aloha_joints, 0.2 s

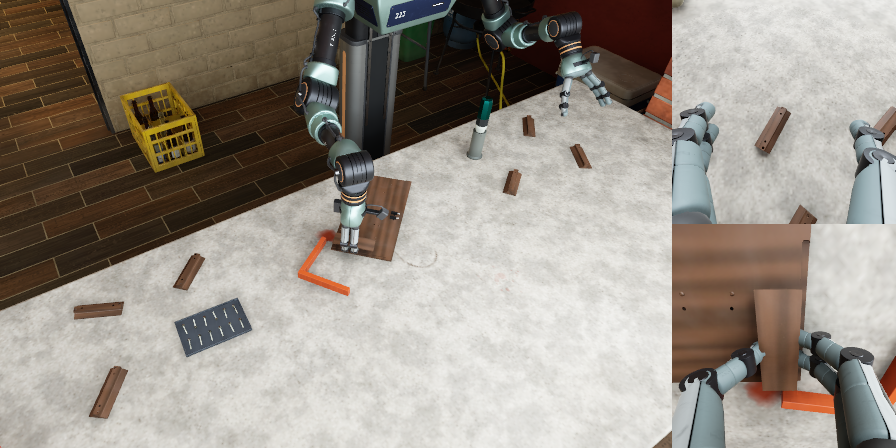R joints 28 33 66 29 -97 32, 530 -496 22, 0 -1 -100, 72 -70 1, 22, tips 0 -25 145, 12 15 147, -12 14 147. L joints 2 28 124 28 -77 97, 548 289 164, 69 -12 -71, -17 -99 0, 126, tips 0 75 145, 12 -74 147, -12 -74 147. Torso joints 681. Base. Camera 1258 -1000 964, -60 38 -70, 53 85 0
[0.034, 0.489, 2.164, 0.481, -1.340, 1.695, 1.00, 0.000, 0.075, 0.145, 0.012, -0.074, 0.147, -0.012, -0.074, 0.147, 0.482, 0.570, 1.156, 0.499, -1.688, 0.551, 0.18, 0.000, -0.025, 0.145, 0.012, 0.015, 0.147, -0.012, 0.014, 0.147, 0.681, 0.000, 0.000, 0.000]

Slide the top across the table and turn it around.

[0.035, 0.486, 2.163, 0.479, -1.342, 1.694, 1.00, 0.000, 0.075, 0.145, 0.012, -0.074, 0.147, -0.012, -0.074, 0.147, 0.497, 0.567, 1.129, 0.492, -1.680, 0.481, 0.06, 0.000, -0.013, 0.142, 0.012, 0.004, 0.143, -0.012, 0.004, 0.143, 0.681, 0.000, 0.000, 0.000]
